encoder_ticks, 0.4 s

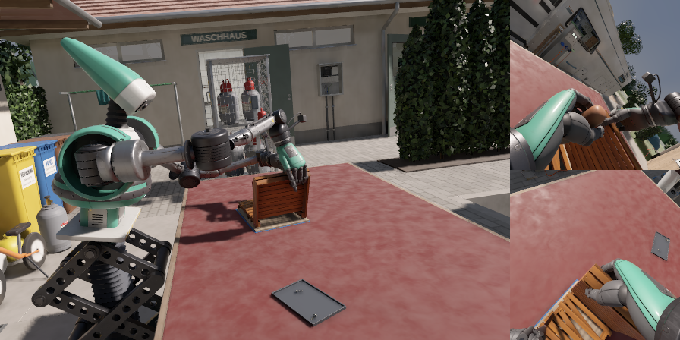R joints 104 13 -84 68 73 -93 126, 635 -2 166, 4 47 -88, 38 -83 -42, 0, tips 22 44 125, 20 65 122, 4 53 127, -12 56 121, -28 103 103. L joints 50 31 -22 73 122 -58 14, 629 113 206, -23 -97 1, -97 23 0, 18, tips 15 -30 125, 21 -63 126, 4 -63 125, -13 -63 121, -28 -66 110. Torso joints 180. Base. Camera 359 -1144 481, 12 97 -22, 99 -14 -9
3229,2201,1088,2820,2879,988,3476,0,22,44,125,20,65,122,4,53,127,-12,56,121,-28,103,103,2616,2403,1793,2881,3433,1394,2206,18,15,-30,125,21,-63,126,4,-63,125,-13,-63,121,-28,-66,110,180,0,0,2048

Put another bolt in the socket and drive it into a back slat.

3230,2198,1084,2819,2874,984,3479,0,22,88,97,20,55,120,5,34,117,-12,53,120,-28,103,103,2681,2374,1791,2768,3432,1346,2172,7,15,-31,125,21,-62,125,4,-63,125,-13,-63,121,-28,-65,109,180,0,0,2048
